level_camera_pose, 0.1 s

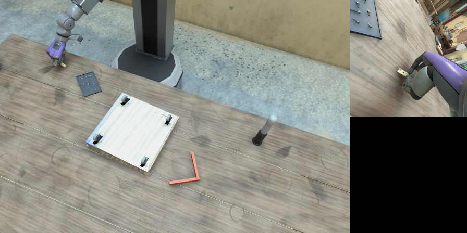R -568 1089 1010, -19 98 9, -38 1 -92, 0, tips 18 36 104, 19 57 104, 7 33 70, -8 28 64, -17 31 57. Base. Camera 1107, 5 85 53, 100 -5 0
R358772503481598509462501408000t500500500i500500500m500500500r500500500l500500500 B500500500

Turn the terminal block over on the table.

R359771502467593515462501408000t500504497i501495497m500500501r500500499l501499501
